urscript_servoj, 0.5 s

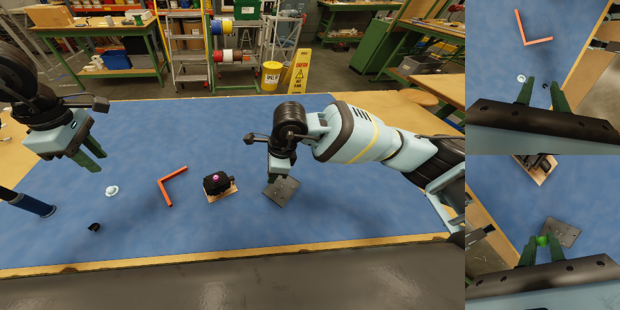R joints 97 38 -77 115 -101 97 -4, 434 -147 920, -1 0 -100, 98 -20 -1, 24. L joints 109 62 -70 116 -85 105 -28, 432 309 1041, 0 0 -100, -99 -13 0, 33. Torso joints 434. Base. Head -4 50. Camera 176 -5 1340, 64 -5 -77, -7 -100 0
servoj([1.6906, 0.6621, -1.3503, 2.0018, -1.7572, 1.6995, -0.0630]) # right
rq_move(199) # right
servoj([1.9036, 1.0806, -1.2183, 2.0278, -1.4774, 1.8380, -0.4924]) # left
rq_move(177) # left
set_torso([0.434])
set_base([0.000, 0.000, 0.0000])
set_head([-0.0713, 0.8715])

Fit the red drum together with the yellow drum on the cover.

servoj([1.7537, 0.3214, -1.4095, 1.7284, -1.7747, 1.6817, -0.3505]) # right
rq_move(252) # right
servoj([1.9016, 1.0812, -1.2193, 2.0285, -1.4788, 1.8358, -0.4928]) # left
set_base([0.000, 0.000, -0.0001])
